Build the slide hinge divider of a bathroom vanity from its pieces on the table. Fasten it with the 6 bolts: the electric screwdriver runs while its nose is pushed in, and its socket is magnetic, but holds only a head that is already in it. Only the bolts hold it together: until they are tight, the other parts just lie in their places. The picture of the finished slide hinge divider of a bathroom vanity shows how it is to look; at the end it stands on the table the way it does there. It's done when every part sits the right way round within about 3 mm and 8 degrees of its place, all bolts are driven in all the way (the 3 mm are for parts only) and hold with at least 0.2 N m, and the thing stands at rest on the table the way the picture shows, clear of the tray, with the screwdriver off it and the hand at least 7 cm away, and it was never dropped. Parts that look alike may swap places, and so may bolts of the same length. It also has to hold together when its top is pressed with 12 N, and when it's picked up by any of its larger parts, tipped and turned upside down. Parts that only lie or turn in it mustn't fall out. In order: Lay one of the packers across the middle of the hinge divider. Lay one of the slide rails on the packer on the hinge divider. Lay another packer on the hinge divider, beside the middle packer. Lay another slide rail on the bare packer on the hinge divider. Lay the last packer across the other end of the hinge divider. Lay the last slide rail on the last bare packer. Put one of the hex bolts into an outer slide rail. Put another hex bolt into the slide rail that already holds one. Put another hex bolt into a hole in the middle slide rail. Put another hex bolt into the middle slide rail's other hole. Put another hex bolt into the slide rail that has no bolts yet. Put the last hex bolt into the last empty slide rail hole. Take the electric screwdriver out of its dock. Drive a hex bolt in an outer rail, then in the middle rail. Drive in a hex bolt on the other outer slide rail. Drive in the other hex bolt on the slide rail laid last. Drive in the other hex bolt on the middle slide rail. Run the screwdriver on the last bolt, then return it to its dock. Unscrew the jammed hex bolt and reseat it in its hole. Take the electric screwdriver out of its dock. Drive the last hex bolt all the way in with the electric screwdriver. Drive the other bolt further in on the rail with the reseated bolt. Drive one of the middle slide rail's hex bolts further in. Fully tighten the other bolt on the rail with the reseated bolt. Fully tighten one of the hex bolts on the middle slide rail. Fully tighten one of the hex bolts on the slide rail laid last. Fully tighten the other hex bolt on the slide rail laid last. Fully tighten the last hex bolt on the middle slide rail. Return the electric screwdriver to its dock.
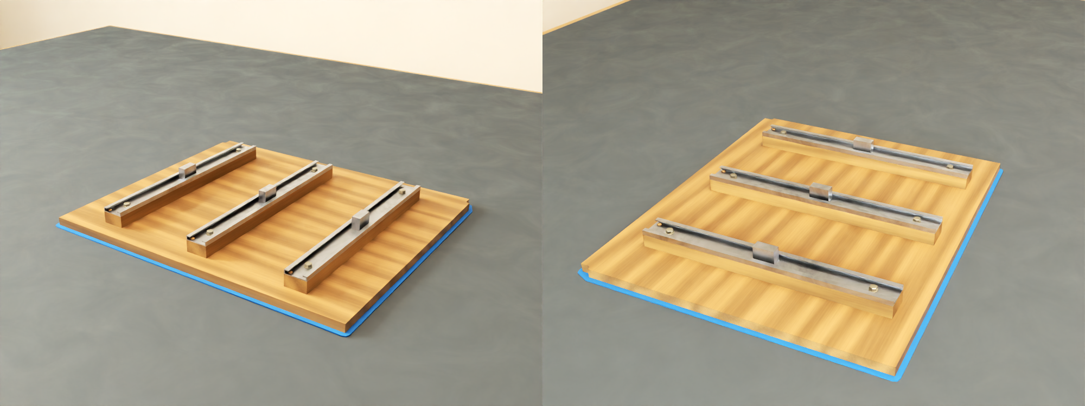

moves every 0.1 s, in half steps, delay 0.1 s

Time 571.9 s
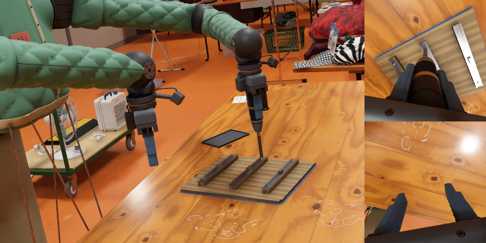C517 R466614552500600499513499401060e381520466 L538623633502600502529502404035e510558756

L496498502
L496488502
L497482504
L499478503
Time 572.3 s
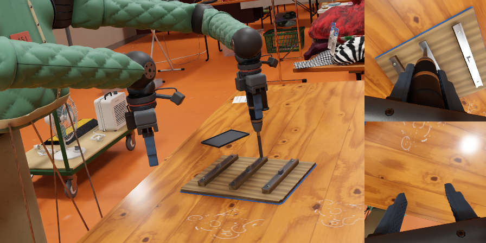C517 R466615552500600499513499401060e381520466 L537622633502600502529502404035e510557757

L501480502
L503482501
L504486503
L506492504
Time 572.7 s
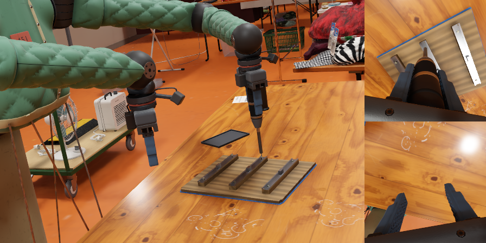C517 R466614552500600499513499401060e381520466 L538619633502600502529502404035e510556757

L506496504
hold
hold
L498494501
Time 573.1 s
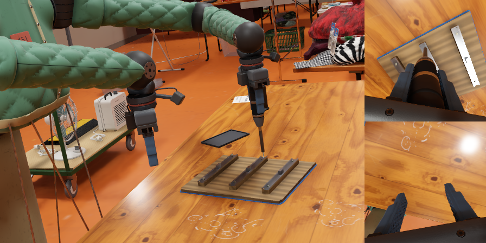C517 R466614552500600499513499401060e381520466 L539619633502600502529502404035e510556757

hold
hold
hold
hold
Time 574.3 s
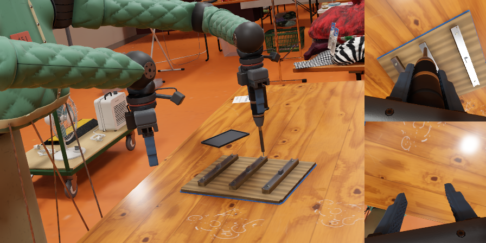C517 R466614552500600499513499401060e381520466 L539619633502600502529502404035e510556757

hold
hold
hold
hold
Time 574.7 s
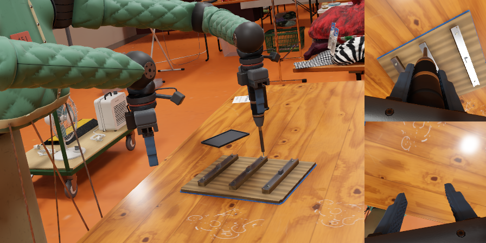C517 R466614552500600499513499401060e381520466 L539619633502600502529502404035e510556757

hold
hold
hold
hold
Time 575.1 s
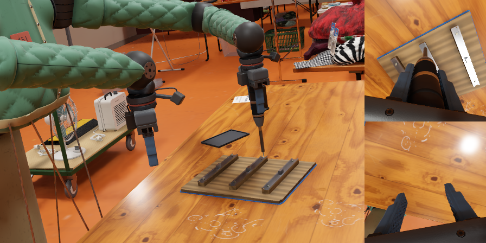C517 R466614552500600499513499401060e381520466 L539619633502600502529502404035e510556757

hold
hold
hold
hold
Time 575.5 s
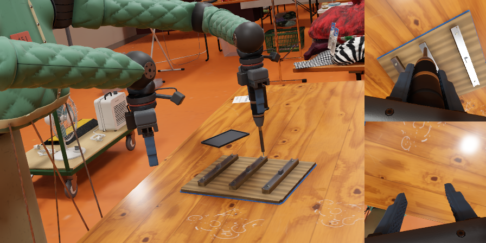C517 R466614552500600499513499401060e381520466 L539619633502600502529502404035e510556757

hold
hold
hold
hold
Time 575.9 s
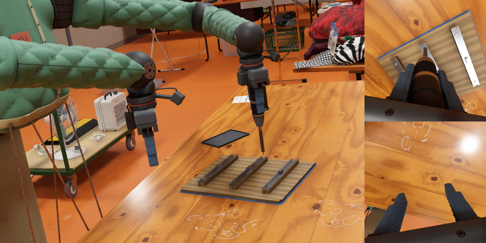C517 R466614552500600499513499401060e381520466 L539619633502600502529502404035e510556757

hold
hold
hold
hold
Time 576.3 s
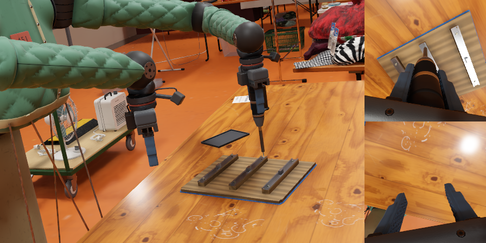C517 R466614552500600499513499401060e381520466 L539619633502600502529502404035e510556757

hold
hold
hold
hold
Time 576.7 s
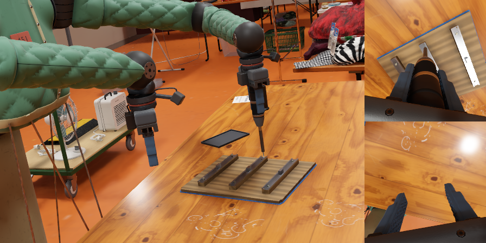C517 R466614552500600499513499401060e381520466 L539619633502600502529502404035e510556757

hold
hold
hold
hold
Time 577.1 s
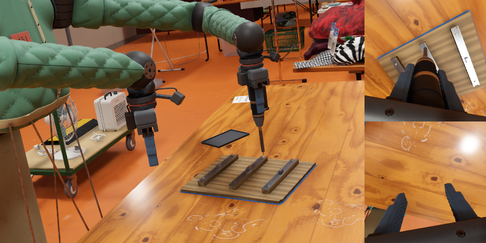C517 R466614552500600499513499401060e381520466 L539619633502600502529502404035e510556757

hold
hold
hold
hold
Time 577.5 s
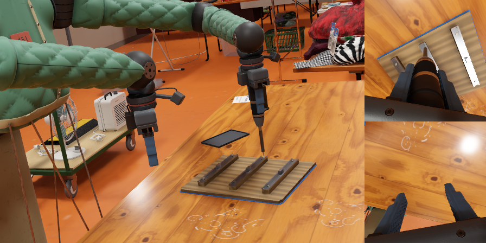C517 R466614552500600499513499401060e381520466 L539619633502600502529502404035e510556757

hold
hold
hold
hold
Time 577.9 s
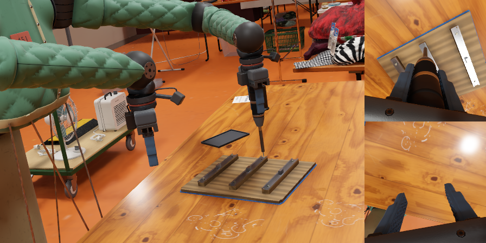C517 R466614552500600499513499401060e381520466 L539619633502600502529502404035e510556757

hold
hold
hold
hold
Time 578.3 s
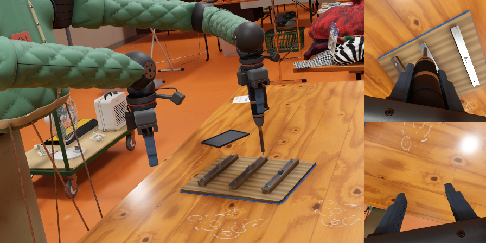C517 R466614552500600499513499401060e381520466 L539619633502600502529502404035e510556757

hold
hold
hold
hold
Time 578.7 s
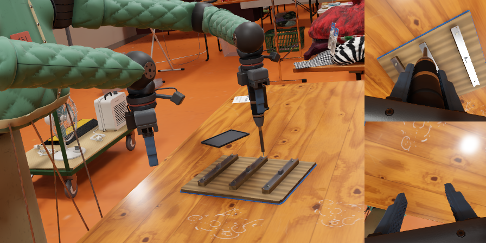C517 R466614552500600499513499401060e381520466 L539619633502600502529502404035e510556757

hold
hold
hold
hold
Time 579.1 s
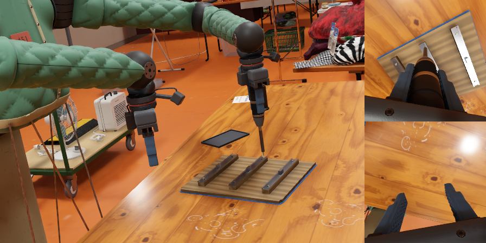C517 R466614552500600499513499401060e381520466 L539619633502600502529502404035e510556757

hold
hold
hold
hold
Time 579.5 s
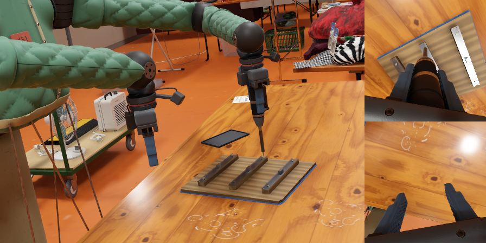C517 R466614552500600499513499401060e381520466 L539619633502600502529502404035e510556757

hold
hold
hold
hold
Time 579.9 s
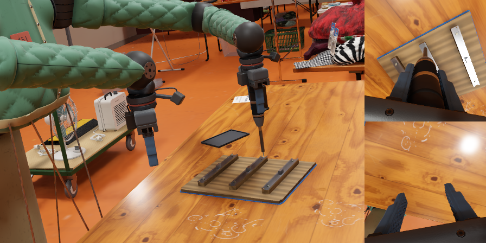C517 R466614552500600499513499401060e381520466 L539619633502600502529502404035e510556757

hold
hold
hold
hold
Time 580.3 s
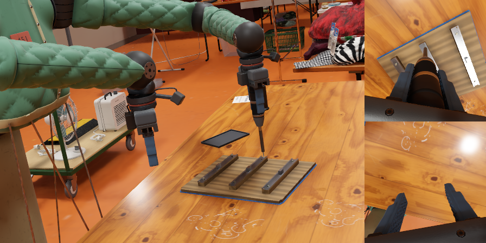C517 R466614552500600499513499401060e381520466 L539619633502600502529502404035e510556757

hold
hold
hold
hold
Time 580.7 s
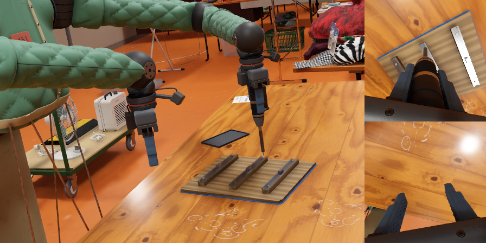C517 R466614552500600499513499401060e381520466 L539619633502600502529502404035e510556757

hold
hold
hold
hold
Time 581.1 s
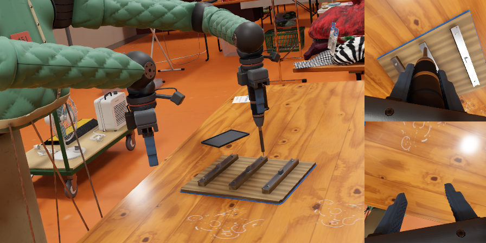C517 R466614552500600499513499401060e381520466 L539619633502600502529502404035e510556757

hold
hold
hold
hold
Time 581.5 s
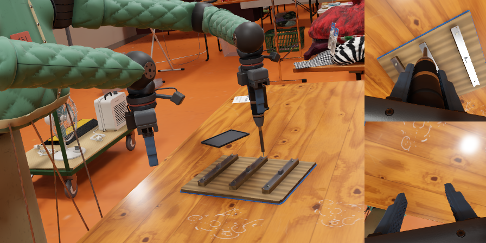C517 R466614552500600499513499401060e381520466 L539619633502600502529502404035e510556757

hold
hold
hold
hold
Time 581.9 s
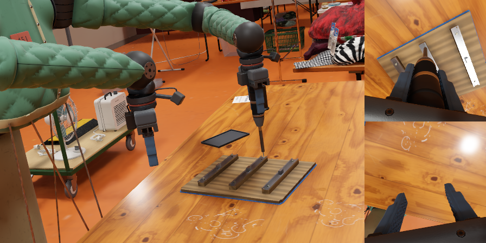C517 R466614552500600499513499401060e381520466 L539619633502600502529502404035e510556757

hold
hold
hold
hold
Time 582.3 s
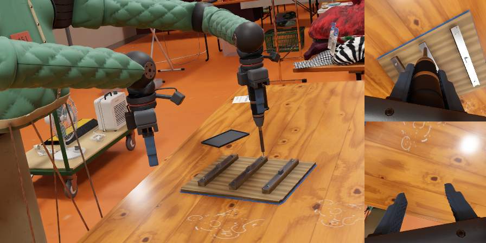C517 R466614552500600499513499401060e381520466 L539619633502600502529502404035e510556757

hold
hold
hold
hold
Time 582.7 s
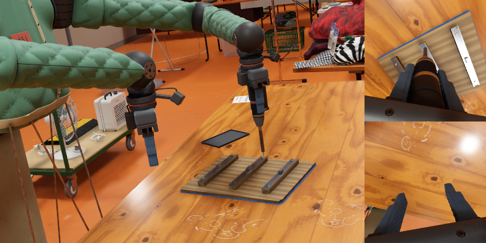C517 R466614552500600499513499401060e381520466 L539619633502600502529502404035e510556757

hold
hold
hold
hold
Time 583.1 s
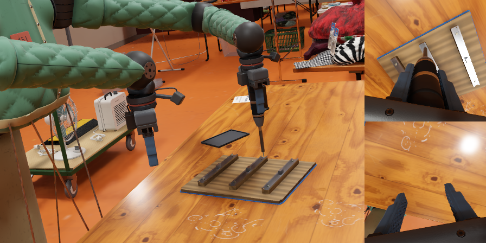C517 R466614552500600499513499401060e381520466 L539619633502600502529502404035e510556757

hold
hold
hold
hold
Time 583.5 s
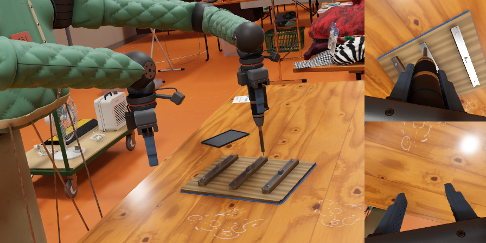C517 R466614552500600499513499401060e381520466 L539619633502600502529502404035e510556757

hold
hold
hold
hold
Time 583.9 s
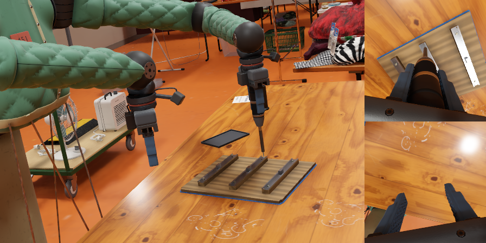C517 R466614552500600499513499401060e381520466 L539619633502600502529502404035e510556757

hold
hold
hold
hold
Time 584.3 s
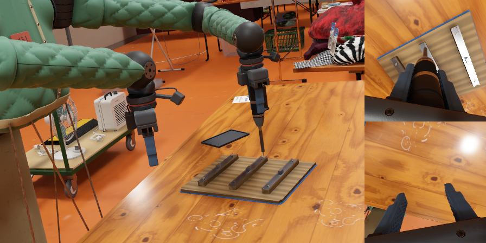C517 R466614552500600499513499401060e381520466 L539619633502600502529502404035e510556757

hold
hold
hold
hold
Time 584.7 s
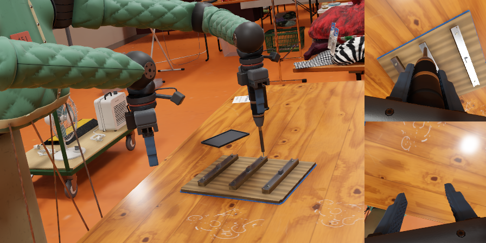C517 R466614552500600499513499401060e381520466 L539619633502600502529502404035e510556757

hold
hold
hold
hold
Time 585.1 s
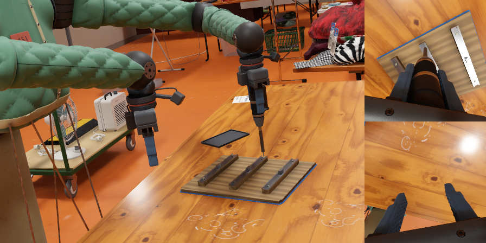C517 R466614552500600499513499401060e381520466 L539619633502600502529502404035e510556757

hold
hold
hold
hold
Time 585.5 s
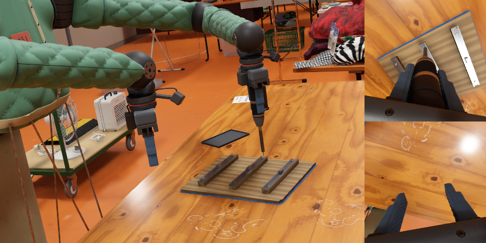C517 R466614552500600499513499401060e381520466 L539619633502600502529502404035e510556757

hold
hold
hold
hold
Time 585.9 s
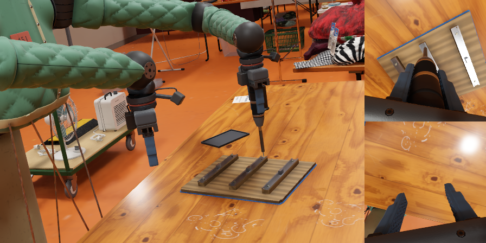C517 R466614552500600499513499401060e381520466 L539619633502600502529502404035e510556757

hold
hold
hold
hold
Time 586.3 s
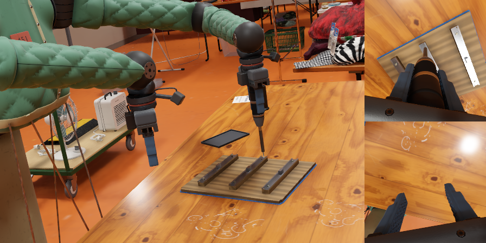C517 R466614552500600499513499401060e381520466 L539619633502600502529502404035e510556757

hold
L494494501
L491496500
L491496500
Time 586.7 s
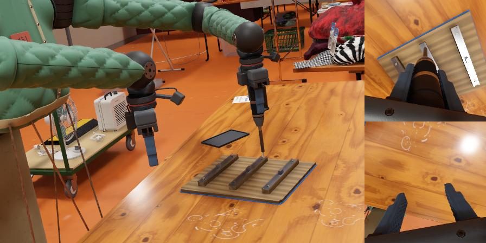C517 R466614552500600499513499401060e381520466 L539619633502600502529502404035e510556757

L490496498
L493496499
hold
hold
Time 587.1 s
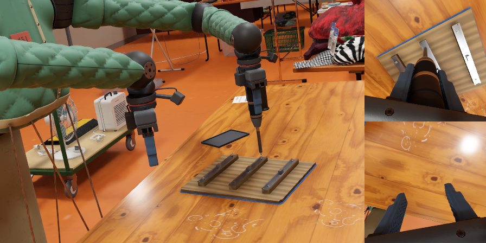C517 R466614552500600499513499401060e381520466 L537619633502600502529502404035e510557757

hold
hold
hold
hold
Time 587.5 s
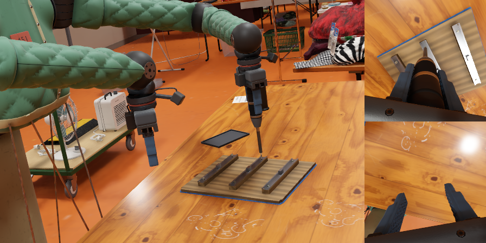C517 R466614552500600499513499401060e381520466 L537619633502600502529502404035e510557757

hold
hold
hold
hold
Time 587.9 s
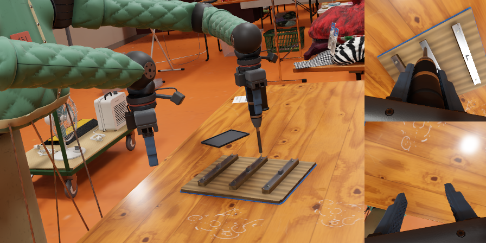C517 R466614552500600499513499401060e381520466 L537619633502600502529502404035e510557757

hold
hold
hold
hold
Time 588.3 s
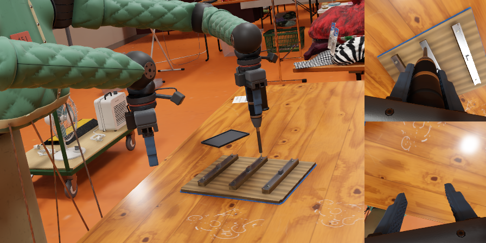C517 R466614552500600499513499401060e381520466 L537619633502600502529502404035e510557757

hold
hold
hold
hold
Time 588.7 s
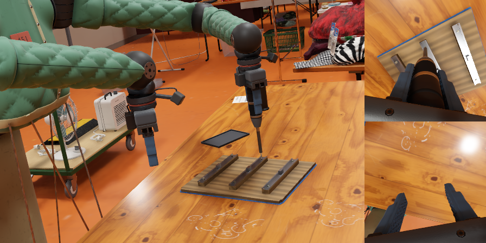C517 R466614552500600499513499401060e381520466 L537619633502600502529502404035e510557757

hold
hold
hold
hold
